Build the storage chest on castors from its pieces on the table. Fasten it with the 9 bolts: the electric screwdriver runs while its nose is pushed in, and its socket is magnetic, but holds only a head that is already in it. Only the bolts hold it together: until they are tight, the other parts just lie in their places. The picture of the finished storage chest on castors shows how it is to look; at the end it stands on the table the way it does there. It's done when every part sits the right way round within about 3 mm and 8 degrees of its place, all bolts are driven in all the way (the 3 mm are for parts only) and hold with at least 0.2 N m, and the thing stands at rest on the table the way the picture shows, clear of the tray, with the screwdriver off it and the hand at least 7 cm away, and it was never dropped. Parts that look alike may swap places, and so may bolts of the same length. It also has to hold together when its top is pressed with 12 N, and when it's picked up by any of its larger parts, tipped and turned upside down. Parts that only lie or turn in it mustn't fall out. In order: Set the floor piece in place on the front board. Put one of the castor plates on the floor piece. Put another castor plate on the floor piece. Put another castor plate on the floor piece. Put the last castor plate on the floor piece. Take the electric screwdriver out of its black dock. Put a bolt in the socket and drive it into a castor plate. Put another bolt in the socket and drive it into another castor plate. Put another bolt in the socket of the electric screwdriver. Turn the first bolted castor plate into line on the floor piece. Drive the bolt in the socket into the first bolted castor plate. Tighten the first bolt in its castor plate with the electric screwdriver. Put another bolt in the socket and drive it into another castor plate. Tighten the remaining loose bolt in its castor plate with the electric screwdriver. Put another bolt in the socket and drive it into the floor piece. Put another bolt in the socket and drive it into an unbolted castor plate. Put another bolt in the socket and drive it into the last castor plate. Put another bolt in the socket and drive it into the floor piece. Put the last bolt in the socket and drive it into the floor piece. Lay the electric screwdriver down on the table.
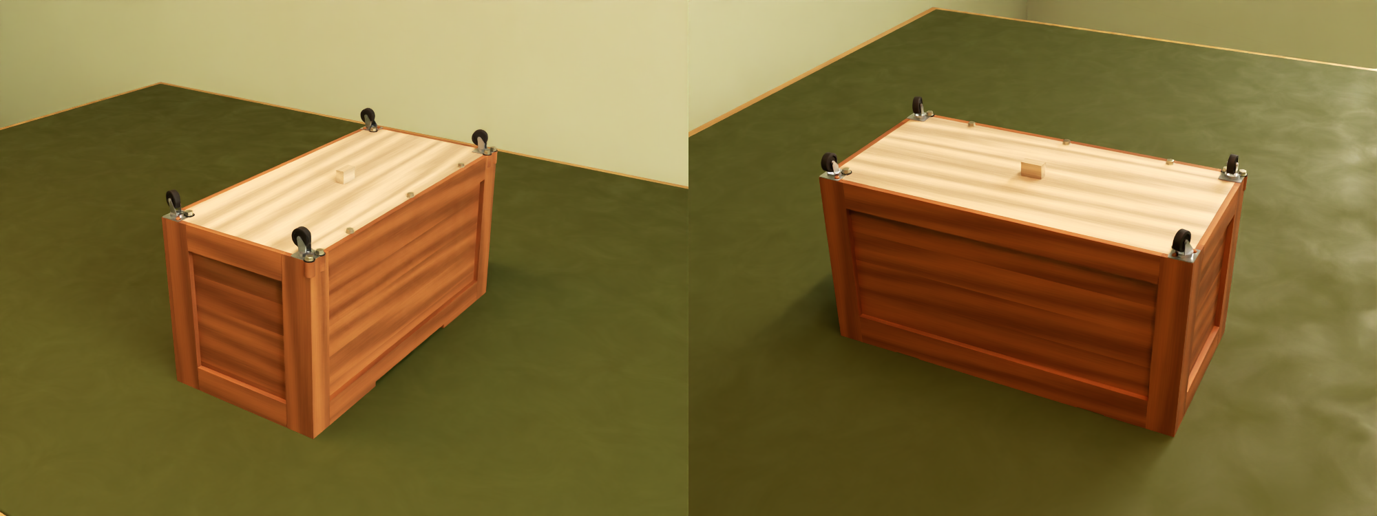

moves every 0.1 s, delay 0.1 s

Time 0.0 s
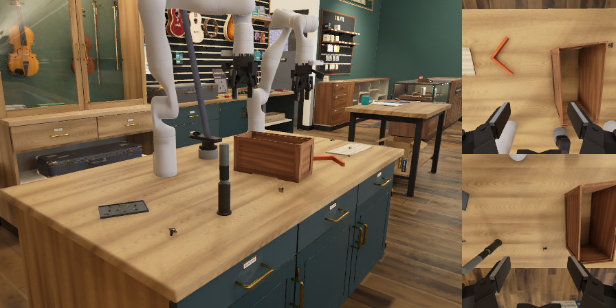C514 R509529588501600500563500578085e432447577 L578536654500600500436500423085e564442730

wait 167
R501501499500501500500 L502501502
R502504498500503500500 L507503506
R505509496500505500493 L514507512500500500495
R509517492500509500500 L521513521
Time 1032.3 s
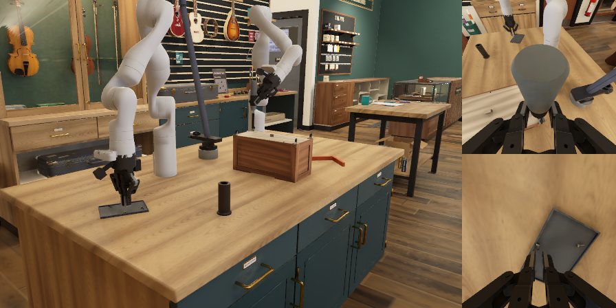C514 R417603518501600499423501563010e437458559 L526538667437565457443499582030e536436749

hold
hold
hold
hold
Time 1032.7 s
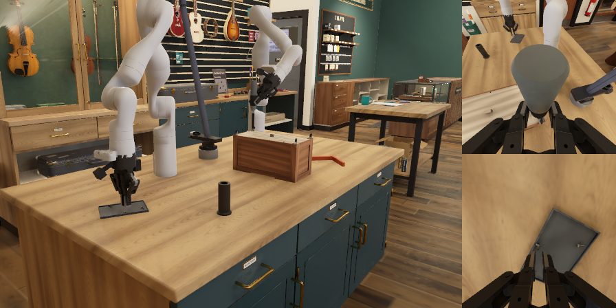C514 R417603518501600499423501563010e437458559 L526538667437565457443499582030e536436749

hold
hold
hold
hold
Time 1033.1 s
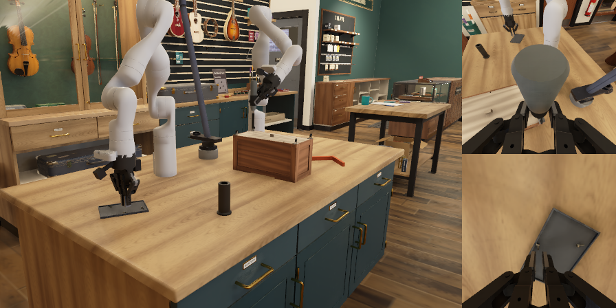C514 R417603518501600499423501563010e437458559 L526538667437565457443499582030e536436749

hold
hold
hold
hold
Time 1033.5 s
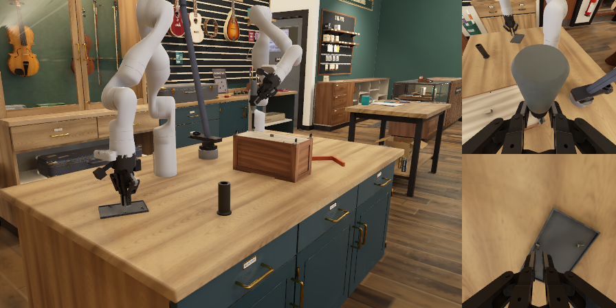C514 R417603518501600499423501563010e437458559 L526538667437565457443499582030e536436749

hold
hold
hold
hold
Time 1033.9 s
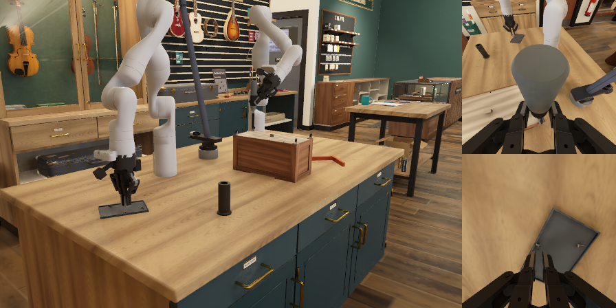C514 R417603518501600499423501563010e437458559 L526538667437565457443499582030e536436749

hold
hold
hold
hold
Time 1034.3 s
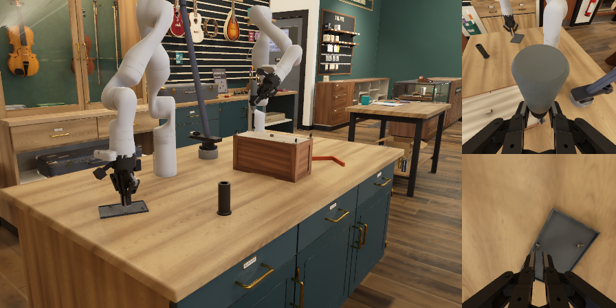C514 R417603518501600499423501563010e437458559 L526538667437565457443499582030e536436749

hold
hold
hold
hold
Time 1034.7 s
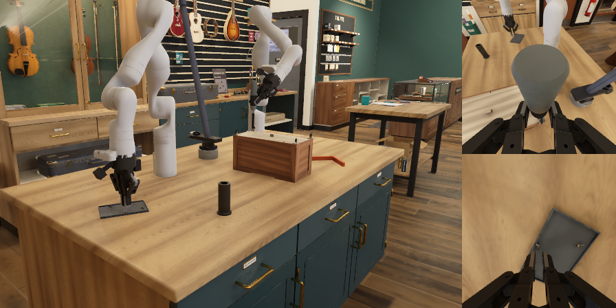C514 R417603518501600499423501563010e437458559 L526538667437565457443499582030e536436749

hold
hold
hold
hold
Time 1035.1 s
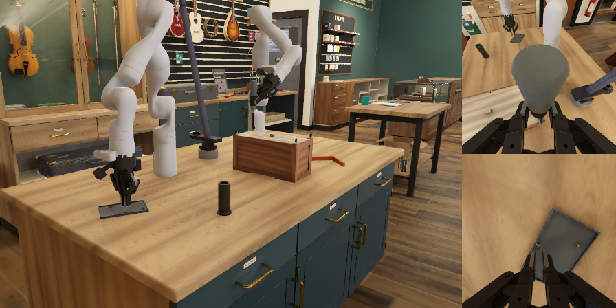C514 R417603518501600499423501563010e437458559 L526538667437565457443499582030e536436749

R499501500
R496503499500499500500 L500500501
R493506498 L499498500
R492508498500498500500 L499498500
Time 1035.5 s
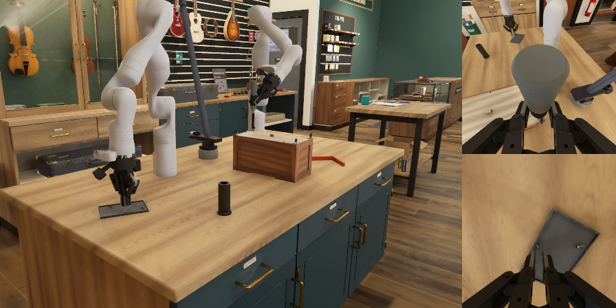C514 R416604517501600499422501563010e436459558 L526538667438565457442499582030e536436749

R493509498501498500500 L500497499
R496509499 L501499500
R499506500 L502501501
R500504503 L502503501
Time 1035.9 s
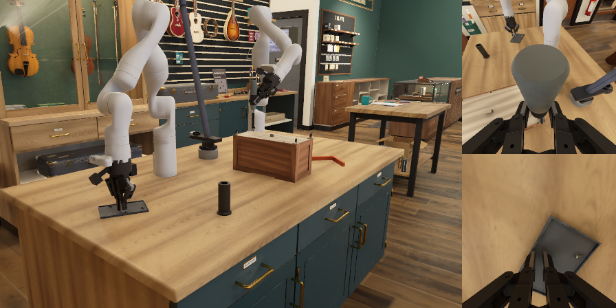C514 R413608517501600500421501561010e434462555 L525538667438566457443499582030e536436750

R500503506 L501503500
R500503509
R500503510
R501502510
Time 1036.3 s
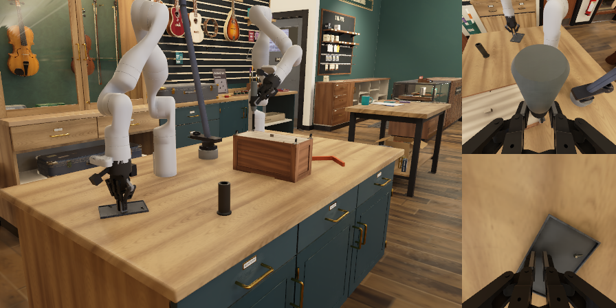C514 R413608518501600499421501561010e433461556 L526539667438566457443499582030e536436748

R501502509
R501498506
R502494503
R506490501
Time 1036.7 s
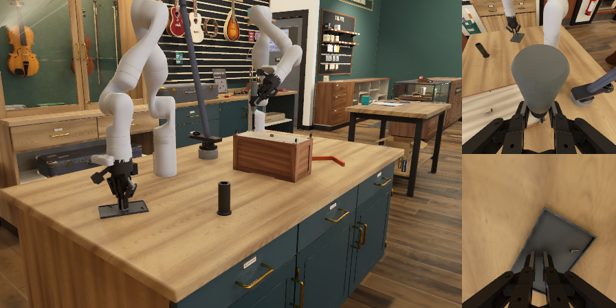C514 R414607521501600500421501561010e434459558 L526539667438566457443499582030e536436748

R509490500
R508493500
R506497501
hold
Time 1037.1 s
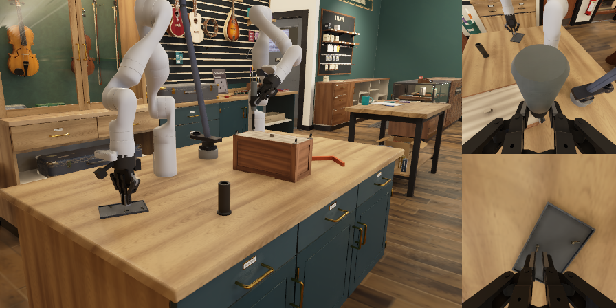C514 R417604521501600500421501561010e436457561 L526539667438566457443499582030e536436748

hold
hold
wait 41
L499501500
L499503500
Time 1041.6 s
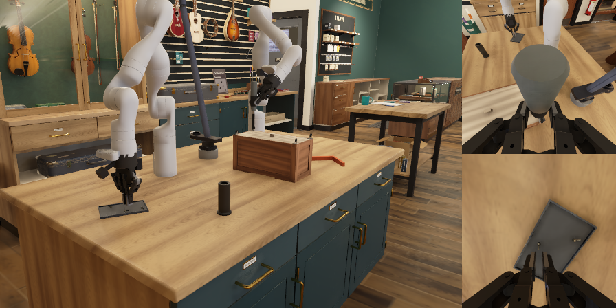C514 R417604522501600500421501561010e437457561 L526539667438566457443499582030e536436748

hold
L500501500
hold
hold
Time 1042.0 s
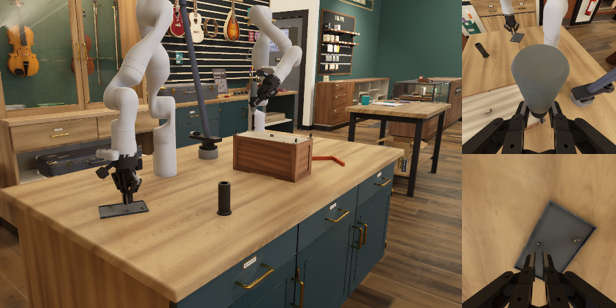C514 R417604522501600500421501561010e437457561 L525540667438565457443499582030e536436748

hold
hold
hold
hold
